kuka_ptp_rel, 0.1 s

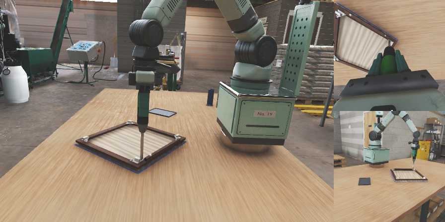R joints -22 37 11 106 -12 38 35, 413 210 192, 1 0 -100, -9 100 0, 35. Camera 373 879 396, -4 -96 -29, -100 3 5

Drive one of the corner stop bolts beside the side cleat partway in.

PTP_REL {A1 0.08, A2 -0.09, A3 0.01, A4 0.14, A5 0.00, A6 -0.05, A7 -0.04}
GRIP(25.1)
